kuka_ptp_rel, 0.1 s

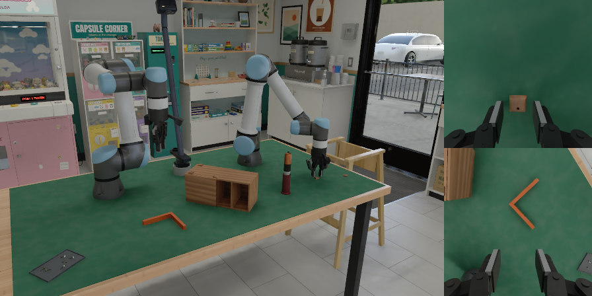R joints 1 -16 106 90 90 -49, 429 -277 331, 1 0 -100, 77 -64 1, 40. L joints -43 8 135 142 90 -58, 442 596 34, 1 0 -100, -26 -97 0, 34. Camera 1676 -737 758, -81 48 -32, 51 86 0

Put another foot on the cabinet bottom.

L: PTP_REL {A1 0.00, A2 0.17, A3 0.07, A4 0.24, A5 0.00, A6 0.00}
